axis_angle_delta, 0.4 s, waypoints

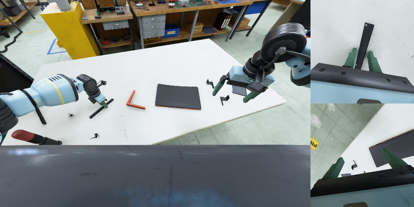R 419 -310 1022, 0 0 -100, 29 96 0, 110. L 537 346 772, 0 -1 -100, -60 -80 1, 33. Base. Head 0 56. Camera 155 0 1358, 56 0 -83, 0 -100 0

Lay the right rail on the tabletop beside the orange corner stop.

right position: 0.0 0.0 0.0
left position: 0.0 0.1 -0.2; rotation: -0.94 -0.32 0.11 0.3; gripper: 2.3
base: 0.0 0.0 0.0
